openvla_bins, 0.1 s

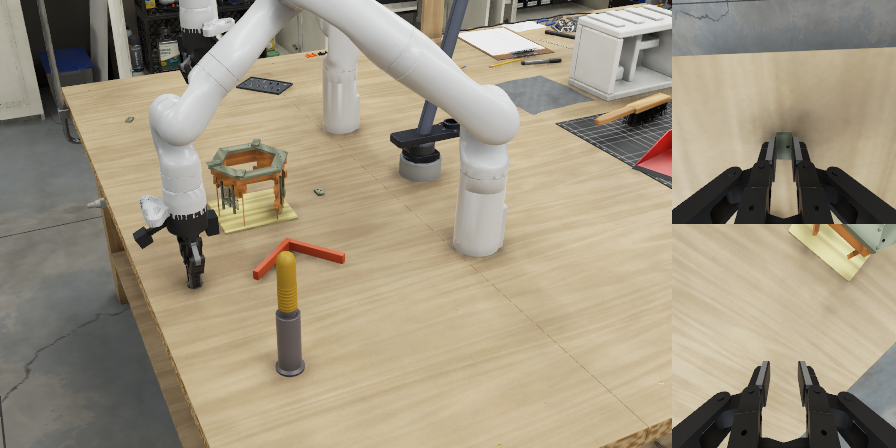R -302 -314 1737, 2 86 51, -53 44 -72, 30. L -266 93 1410, 1 86 51, -38 -47 80, 15. Camera 827, 0 -86 -51

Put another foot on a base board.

116 123 140 128 139 135 88 128 128 128 128 128 128 0
